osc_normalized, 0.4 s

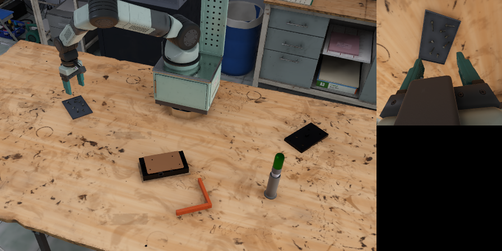R 175 -471 115, 0 0 -100, -97 24 0, 69. Camera 1398 423 1161, -72 -21 -66, -30 95 3

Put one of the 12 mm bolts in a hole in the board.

[0.049, -0.027, -0.097, 0.001, 0.001, 0.747, 0.51]
